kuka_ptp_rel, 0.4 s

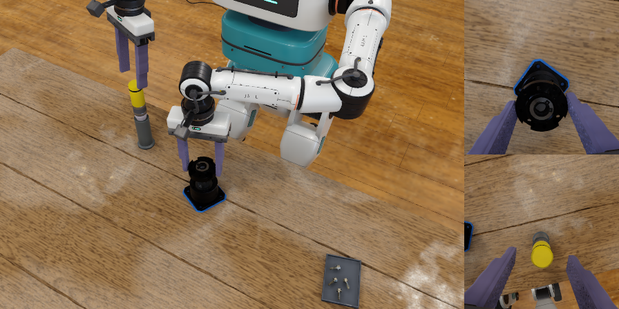R joints 100 45 -79 113 97 -104 91, 424 -188 241, 11 -4 -99, -37 -93 0, 70. L joints 83 16 -82 82 82 -95 -96, 494 44 106, 0 0 -100, 32 -95 0, 68. Torso joints 313. Base. Camera 1085 457 945, -58 -33 -74, -49 87 0

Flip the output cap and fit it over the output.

L: PTP_REL {A1 -0.27, A2 0.08, A3 -0.11, A4 -0.33, A5 -0.26, A6 0.29, A7 -0.41}
L: GRIP(58.2)
